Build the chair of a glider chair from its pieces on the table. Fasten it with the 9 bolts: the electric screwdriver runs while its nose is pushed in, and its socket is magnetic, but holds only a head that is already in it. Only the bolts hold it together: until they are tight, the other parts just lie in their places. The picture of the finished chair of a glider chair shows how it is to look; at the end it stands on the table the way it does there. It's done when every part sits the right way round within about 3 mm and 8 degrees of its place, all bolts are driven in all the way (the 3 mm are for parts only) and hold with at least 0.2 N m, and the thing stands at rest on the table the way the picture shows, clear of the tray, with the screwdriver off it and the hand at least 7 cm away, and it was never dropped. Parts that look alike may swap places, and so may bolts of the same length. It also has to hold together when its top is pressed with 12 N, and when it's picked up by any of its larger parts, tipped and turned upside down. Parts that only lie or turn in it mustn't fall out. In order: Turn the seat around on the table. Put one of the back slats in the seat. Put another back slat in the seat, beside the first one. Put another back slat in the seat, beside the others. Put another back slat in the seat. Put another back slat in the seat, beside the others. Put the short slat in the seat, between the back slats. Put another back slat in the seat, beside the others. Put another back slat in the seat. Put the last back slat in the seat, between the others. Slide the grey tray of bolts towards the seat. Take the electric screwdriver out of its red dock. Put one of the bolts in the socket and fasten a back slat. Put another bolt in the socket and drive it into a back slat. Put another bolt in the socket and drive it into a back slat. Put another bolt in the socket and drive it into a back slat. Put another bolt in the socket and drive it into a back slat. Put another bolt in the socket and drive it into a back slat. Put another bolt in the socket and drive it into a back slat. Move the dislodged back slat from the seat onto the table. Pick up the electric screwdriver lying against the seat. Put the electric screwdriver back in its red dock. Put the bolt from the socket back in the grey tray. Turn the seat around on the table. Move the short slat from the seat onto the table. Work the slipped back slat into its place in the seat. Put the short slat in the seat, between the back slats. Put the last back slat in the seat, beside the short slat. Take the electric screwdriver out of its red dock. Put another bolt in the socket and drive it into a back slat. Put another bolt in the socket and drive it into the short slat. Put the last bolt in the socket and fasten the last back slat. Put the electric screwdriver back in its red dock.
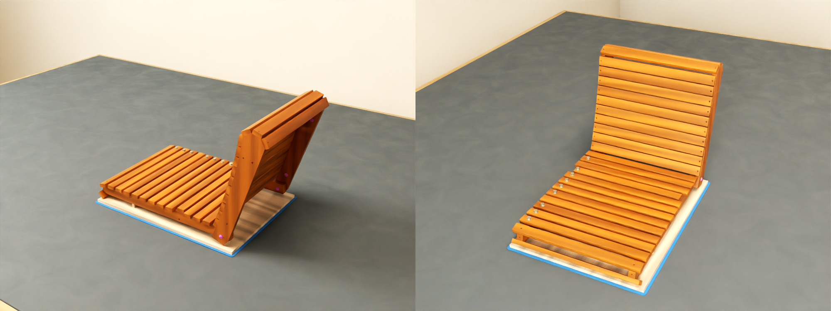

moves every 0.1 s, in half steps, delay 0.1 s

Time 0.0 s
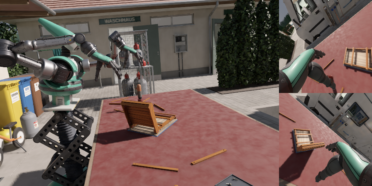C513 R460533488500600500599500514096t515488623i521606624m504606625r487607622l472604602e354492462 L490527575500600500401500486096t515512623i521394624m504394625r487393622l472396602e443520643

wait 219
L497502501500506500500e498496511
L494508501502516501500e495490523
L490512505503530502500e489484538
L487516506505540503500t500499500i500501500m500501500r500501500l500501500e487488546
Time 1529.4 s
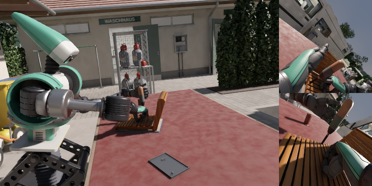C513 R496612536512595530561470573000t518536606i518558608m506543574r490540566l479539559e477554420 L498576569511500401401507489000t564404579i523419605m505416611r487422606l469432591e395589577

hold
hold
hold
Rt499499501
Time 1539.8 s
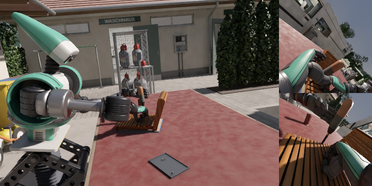C513 R496612536512595530561469573000t518536606i518558608m506543574r490540566l479539559e477554420 L498576569510500401401507490066t515494625i521413626m504412625r488412621l473410609e395589577

hold
hold
hold
hold
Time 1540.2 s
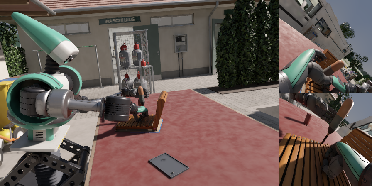C513 R496612536512595530561469573000t518536606i518558608m506543574r490540566l479539559e477554420 L498576569510500401401507490066t515494625i521413626m504412625r488412621l473410609e395589577

hold
hold
hold
hold
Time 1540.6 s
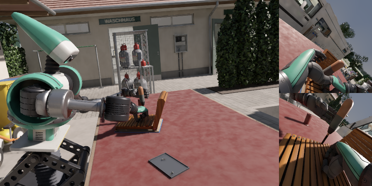C513 R496612536512595530561469573000t518536606i518558608m506543574r490540566l479539559e477554420 L498576569510500401401507490066t515494625i521413626m504412625r488412621l473410609e395589577

hold
hold
hold
hold
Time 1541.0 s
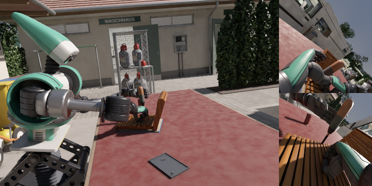C513 R496612536512595530561469573000t518536606i518558608m506543574r490540566l479539559e477554420 L498576569510500401401507490066t515494625i521413626m504412625r488412621l473410609e395589577

hold
hold
hold
hold
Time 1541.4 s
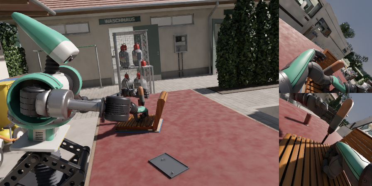C513 R496612536512595530561469573000t518536606i518558608m506543574r490540566l479539559e477554420 L498576569510500401401507490066t515494625i521413626m504412625r488412621l473410609e395589577

hold
hold
hold
hold
